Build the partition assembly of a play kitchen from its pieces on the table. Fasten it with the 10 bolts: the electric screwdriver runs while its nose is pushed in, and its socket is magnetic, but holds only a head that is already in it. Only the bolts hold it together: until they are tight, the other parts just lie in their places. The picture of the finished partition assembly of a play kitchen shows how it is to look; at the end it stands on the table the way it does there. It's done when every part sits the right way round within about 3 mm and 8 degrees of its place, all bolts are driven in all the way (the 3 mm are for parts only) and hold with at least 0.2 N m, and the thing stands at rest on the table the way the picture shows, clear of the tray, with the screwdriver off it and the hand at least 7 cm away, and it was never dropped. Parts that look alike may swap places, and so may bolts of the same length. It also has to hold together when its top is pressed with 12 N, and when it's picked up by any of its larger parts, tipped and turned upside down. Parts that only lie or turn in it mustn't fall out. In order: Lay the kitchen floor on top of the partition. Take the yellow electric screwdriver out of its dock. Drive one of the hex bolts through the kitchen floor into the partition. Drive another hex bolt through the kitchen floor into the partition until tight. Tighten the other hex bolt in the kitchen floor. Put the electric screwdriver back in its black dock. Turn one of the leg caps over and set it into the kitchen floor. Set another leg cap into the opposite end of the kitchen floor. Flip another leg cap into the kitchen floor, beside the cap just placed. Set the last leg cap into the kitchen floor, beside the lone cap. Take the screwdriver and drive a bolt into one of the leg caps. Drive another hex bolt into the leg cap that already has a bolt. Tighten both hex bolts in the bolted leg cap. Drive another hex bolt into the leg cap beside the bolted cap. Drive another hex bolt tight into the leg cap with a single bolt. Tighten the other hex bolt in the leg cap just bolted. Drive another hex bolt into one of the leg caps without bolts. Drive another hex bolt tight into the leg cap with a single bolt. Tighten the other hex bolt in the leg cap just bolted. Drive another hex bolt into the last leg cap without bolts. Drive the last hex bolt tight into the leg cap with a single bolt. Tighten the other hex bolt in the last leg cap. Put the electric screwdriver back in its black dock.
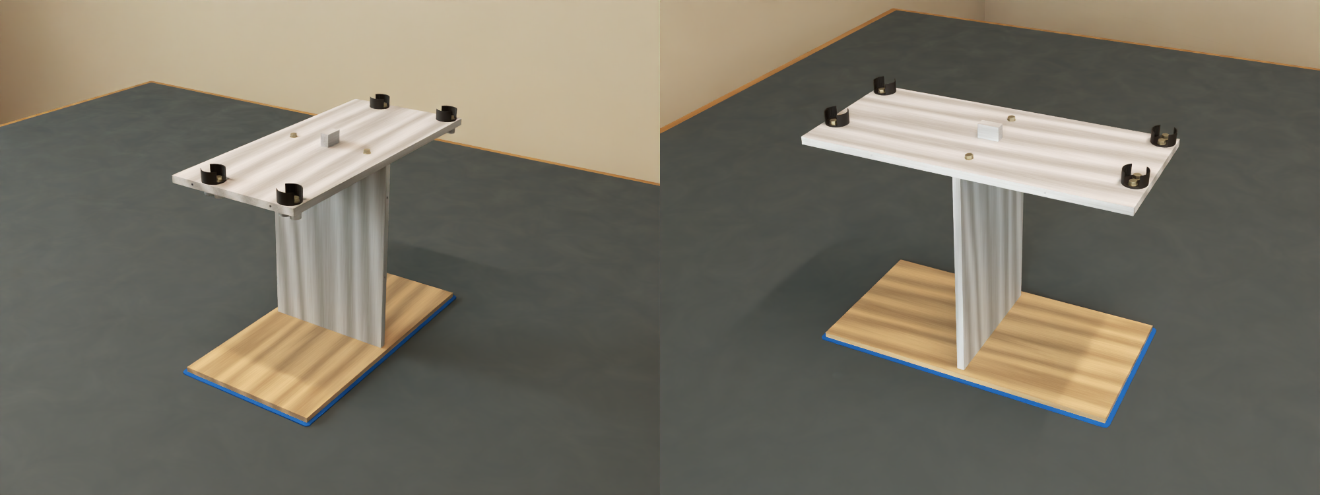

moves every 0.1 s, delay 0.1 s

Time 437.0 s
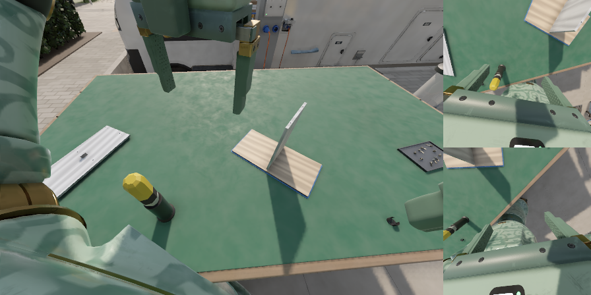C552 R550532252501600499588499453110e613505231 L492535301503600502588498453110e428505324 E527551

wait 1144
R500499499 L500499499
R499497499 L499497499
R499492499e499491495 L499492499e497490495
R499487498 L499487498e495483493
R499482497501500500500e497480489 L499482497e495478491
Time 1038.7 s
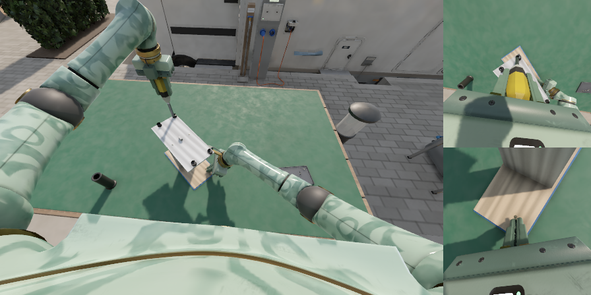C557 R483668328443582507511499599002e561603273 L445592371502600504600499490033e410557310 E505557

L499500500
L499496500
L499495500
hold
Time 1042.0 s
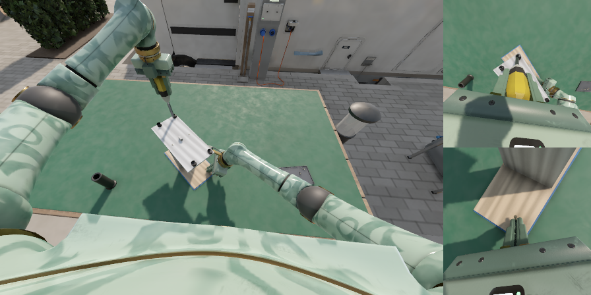C557 R483668328443582506511500599002e561603273 L445591370502600503599498490033e410556310 E505557

L500499501
L502499501
L502499500
L501499499
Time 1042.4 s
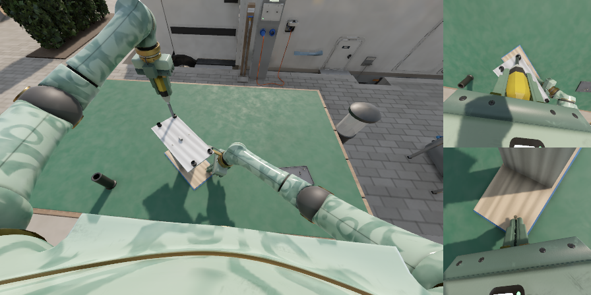C557 R483668328443582506511500599002e561603273 L445592371502600503600499490033e410556310 E505557

hold
L499499499
hold
L500499500
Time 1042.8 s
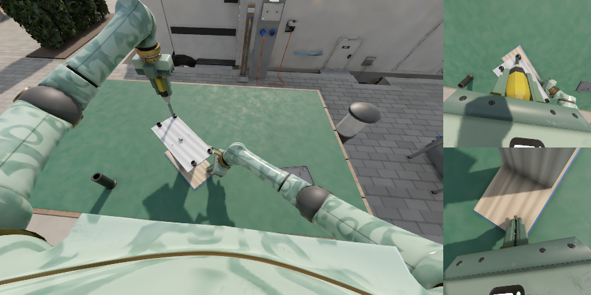C557 R483668328443582506511500599002e561603273 L445592371502600503599499490033e410556310 E505557

L501499500
L501499500
hold
hold
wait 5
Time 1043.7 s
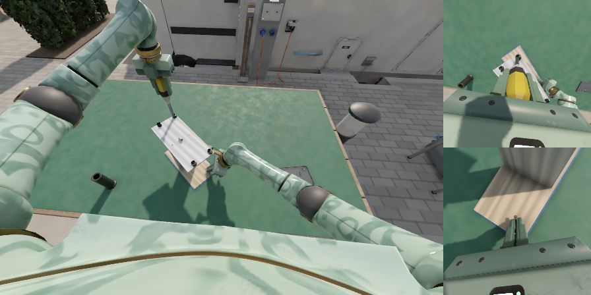C557 R483668328443582506511500599002e561603273 L445592371501600503599499490033e410556310 E505557

hold
L500500499
hold
hold
hold
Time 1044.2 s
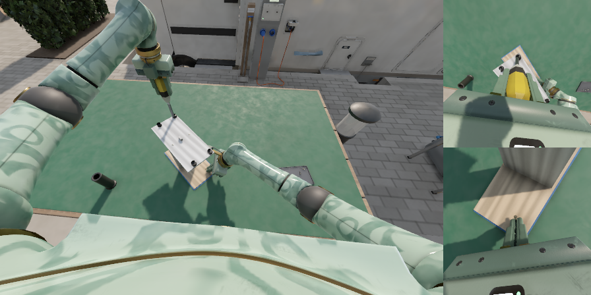C557 R483668328443582506511499599002e561603273 L445592371502600503600499490033e410556310 E505557

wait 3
L500500500
L500501500
L500502500
L500503500
L500503500
L501503500
L501503501
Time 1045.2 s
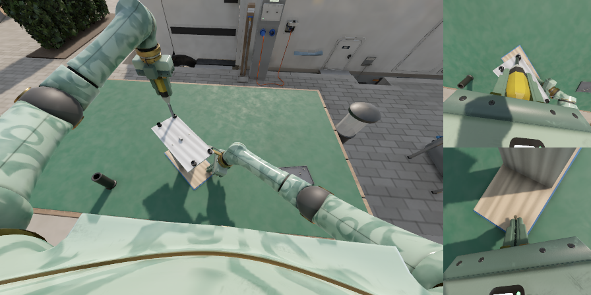C557 R483668328443582507511499599002e561603273 L445592371502600503600499490033e410557311 E505557

hold
hold
hold
hold
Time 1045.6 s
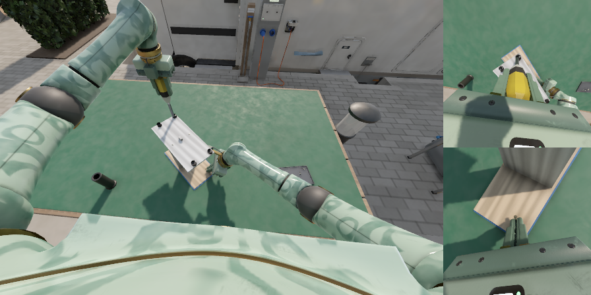C557 R483668328443582507511499599002e561603273 L445592371501600503600499490033e411557311 E505557

L500503500
hold
hold
hold
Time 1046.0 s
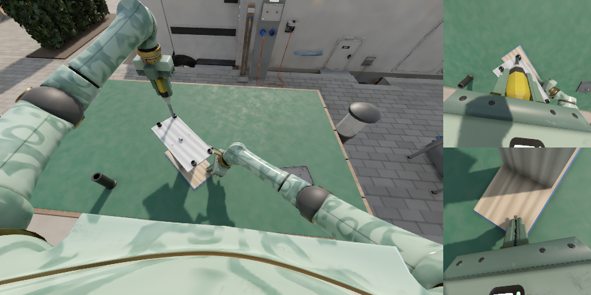C557 R483668328443582507511499599002e561603273 L445593371501600503600499490033e410557311 E505557

L500503500
hold
L500503500
hold
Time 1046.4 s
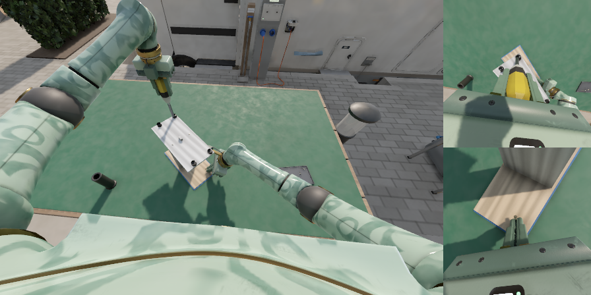C557 R483668328443582507511499599002e561603273 L445593371502600503600499490033e410557311 E505557

hold
hold
hold
hold
